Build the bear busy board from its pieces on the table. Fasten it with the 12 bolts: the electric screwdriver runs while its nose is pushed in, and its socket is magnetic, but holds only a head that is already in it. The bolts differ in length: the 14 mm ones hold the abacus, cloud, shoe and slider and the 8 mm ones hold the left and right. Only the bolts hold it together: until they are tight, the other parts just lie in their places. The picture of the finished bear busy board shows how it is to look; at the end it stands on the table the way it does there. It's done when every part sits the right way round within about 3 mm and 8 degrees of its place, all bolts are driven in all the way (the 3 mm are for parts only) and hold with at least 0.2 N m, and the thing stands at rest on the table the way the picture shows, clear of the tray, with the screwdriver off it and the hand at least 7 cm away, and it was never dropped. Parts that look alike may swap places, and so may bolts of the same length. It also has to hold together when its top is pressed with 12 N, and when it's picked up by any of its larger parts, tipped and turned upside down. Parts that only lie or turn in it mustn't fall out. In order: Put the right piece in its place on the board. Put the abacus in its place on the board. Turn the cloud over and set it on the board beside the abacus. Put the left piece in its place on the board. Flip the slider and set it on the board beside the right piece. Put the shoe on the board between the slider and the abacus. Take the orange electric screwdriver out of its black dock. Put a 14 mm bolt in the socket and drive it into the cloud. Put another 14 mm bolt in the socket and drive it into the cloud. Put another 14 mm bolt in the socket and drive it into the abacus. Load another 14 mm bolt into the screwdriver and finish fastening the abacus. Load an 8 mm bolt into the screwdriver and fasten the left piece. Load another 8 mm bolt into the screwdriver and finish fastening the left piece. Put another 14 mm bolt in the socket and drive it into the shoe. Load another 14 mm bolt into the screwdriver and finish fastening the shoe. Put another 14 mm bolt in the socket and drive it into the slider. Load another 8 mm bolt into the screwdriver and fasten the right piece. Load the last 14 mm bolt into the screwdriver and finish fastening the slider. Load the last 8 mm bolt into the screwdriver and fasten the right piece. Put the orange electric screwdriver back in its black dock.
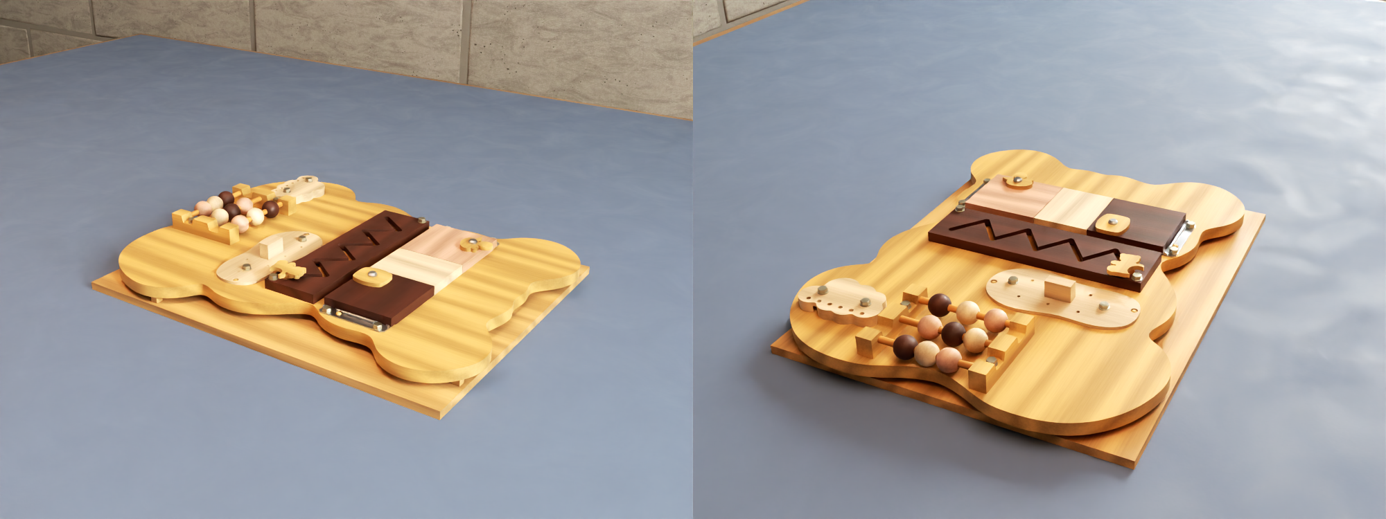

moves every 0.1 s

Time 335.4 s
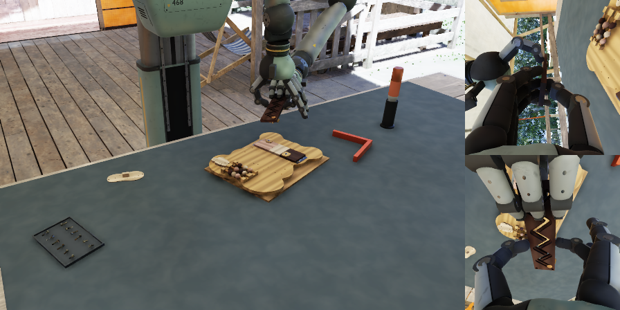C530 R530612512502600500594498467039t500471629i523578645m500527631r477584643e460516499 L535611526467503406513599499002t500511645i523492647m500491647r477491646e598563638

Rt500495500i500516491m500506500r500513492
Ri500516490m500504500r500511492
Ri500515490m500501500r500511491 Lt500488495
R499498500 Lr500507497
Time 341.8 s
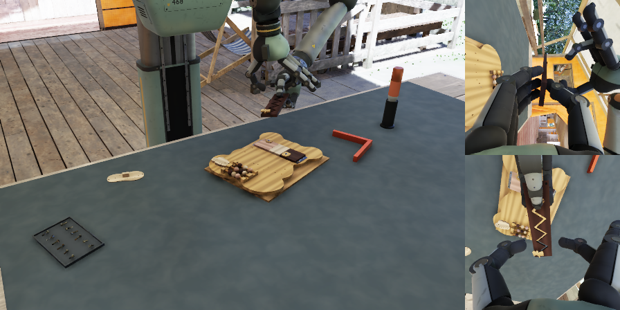C530 R529599511515599498593485467048t500466629i523603629m500532631r477603629e449507496 L534611526468503405487401502002t500511645i523492647m500492646r477491646e598562636

hold
Lm500508497
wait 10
R499504502498499499500
R499512504497499499500
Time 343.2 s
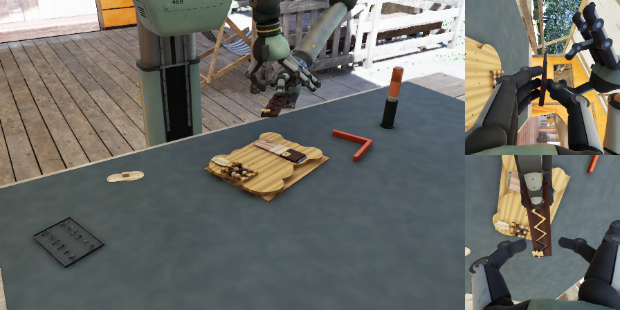C530 R529600512515599497593485468048t500466629i523603629m500532631r477603629e450507496 L534611526468503405487401502002t500511645i523492647m500491646r477491646e598562636

R499517505497500499500e509506503
R500517504497500500500
R501513502
R501511500499500499500
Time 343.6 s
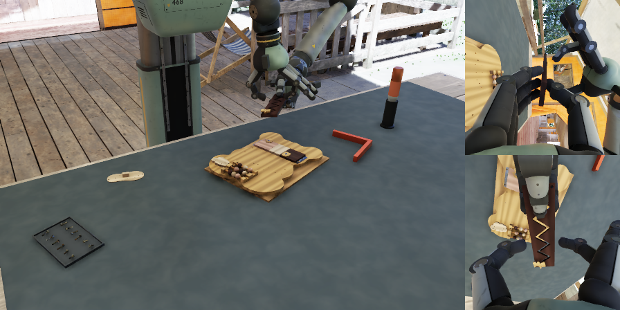C530 R530607513515599493594484469048t500466629i523603629m500532631r477603629e453510497 L534611526468502405488401502002t500511645i523492647m500491646r477491646e598562636

R500509499
R499506500
R499503500
hold
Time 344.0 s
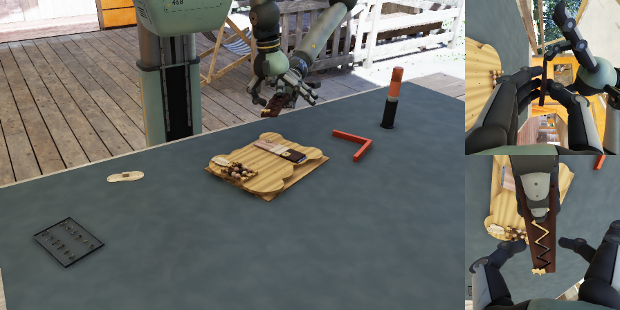C530 R530611513516598493593483469048t500466629i523603629m500532631r477603629e453512496 L534611526468503405487401502002t500511645i523492647m500491646r477491646e598562636

hold
Rt500502500m500498500 Lt500489495
Rt500504500m500495500
hold
Rm500495500
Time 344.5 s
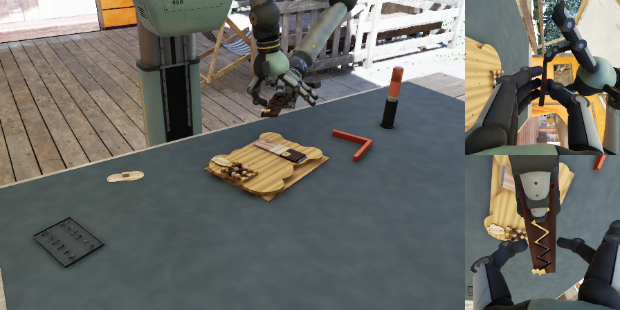C530 R530611513516598492593483469042t500468629i523603629m500529631r477603629e453512496 L534611526468503405487401502002t500511645i523492647m500492646r477492646e598562636

Rt500504500m500495500
Rt500506500m500495500
Rm500499500
Rt500503499m500495498r500499501
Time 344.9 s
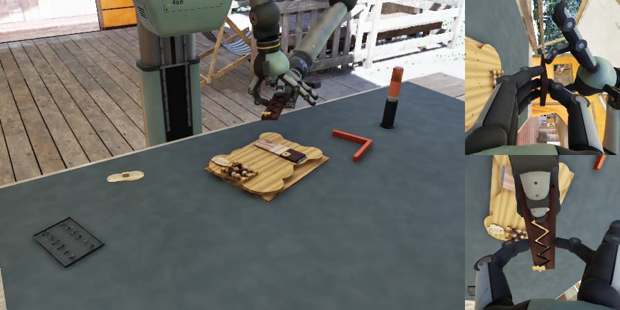C530 R530611513516598492593483469035t500472630i523603629m500525631r477603629e453512496 L534611526468503405487401502003t500512645i523492647m500492646r477492646e598562636

Rt500502498i500498502m500494497r500496503
Rt500503498i500496503m500492497r500495504
Rt500504498i500496504m500491497r500495504
Rt500505498i500496503m500491497r500496503
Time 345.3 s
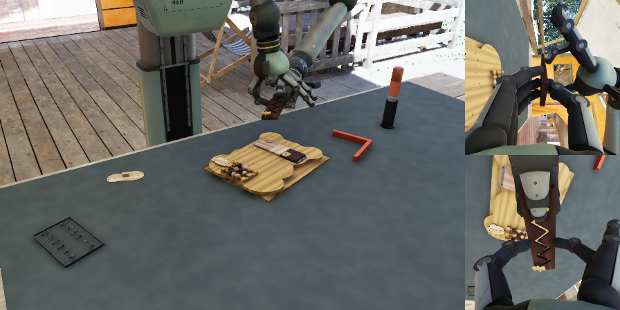C530 R530611513516598492593482469035t500472629i523599632m500525631r477598632e453512496 L534611526468503405487401502002t500512645i523492647m500492646r477492646e598562636

Rt500506498i500495504m500490496r500496503
Rt500507497i500495504m500489495r500496503
Ri500495504m500488495r500496503
Rt500508497i500496503m500487495r500496503
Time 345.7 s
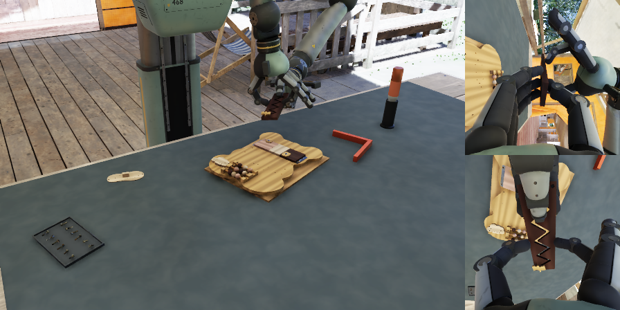C530 R530611513516598492593483469035t500472629i523594636m500525631r477594636e453512496 L534611526468503405487401502002t500512645i523492647m500492646r477492646e598562636

Rm500486494r500496503
Rt500509496m500485493r500495503
Rt500510496i500499501r500495503
Ri500498501m500484493r500495503
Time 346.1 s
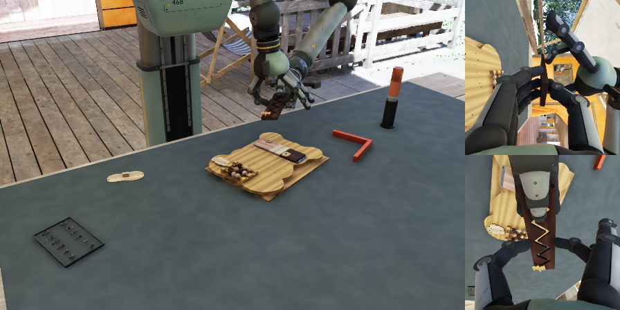C530 R530611513516598492593483469035t500472629i523592638m500525631r477588639e453512496 L534611526468503405487401502002t500512645i523492647m500492646r477492646e598562636

Rt500511495m500483492r500496503
Ri500499500m500482492r500496502
Rt500512495i500497502m500481491r500496502
Ri500495503
Rt500513494i500494503m500480490r500497502
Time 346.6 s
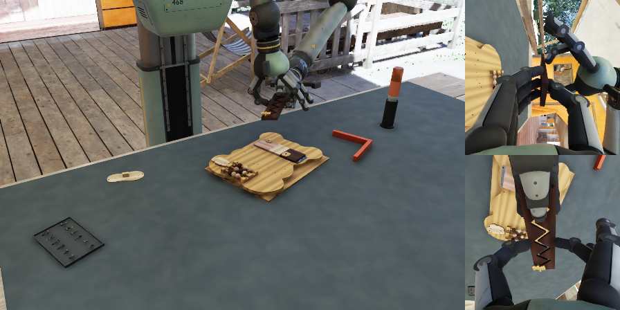C530 R530611513516598492593483469035t500472629i523588640m500525631r477583642e453512496 L534611526468503405487401502003t500512645i523492647m500492646r477492646e598562636

Ri500496502m500479490
Rt500514493i500496502m500478489r500497502 Lt500489496
Ri500495502r500497501 Lt500495498i500503499m500504499r500503499
Ri500495502r500497501 Lt500500499i500499500m500499500r500499500
Ri500496502 Lt500501500
Li500499500m500499500r500499500
Lt500501500i500499500m500499500r500499500
